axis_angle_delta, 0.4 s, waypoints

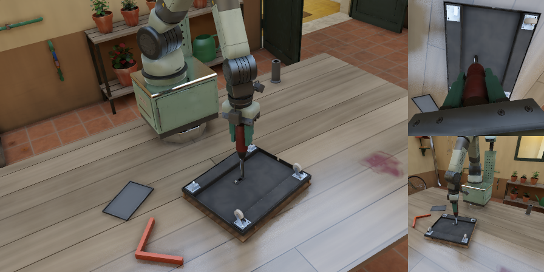R 401 26 179, 0 -1 -100, 87 50 -1, 35. Camera 1191 -469 869, -73 35 -58, 48 87 -9

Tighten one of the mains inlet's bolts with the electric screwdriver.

position: 0.0 -0.1 1.8; rotation: 1.00 -0.02 0.08 0.5; gripper: 0.0
